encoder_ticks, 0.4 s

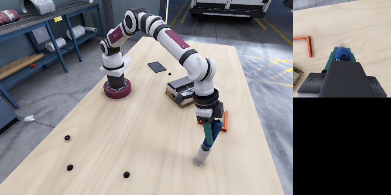R joints 34 50 59 -7 59 -38, 521 -319 170, 36 -11 -93, -27 -96 1, 29. Camera 400 -648 591, -23 71 -66, 95 30 0
2434,2618,2720,1967,2714,1616,29

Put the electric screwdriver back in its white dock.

2434,2624,2728,1973,2697,1620,0
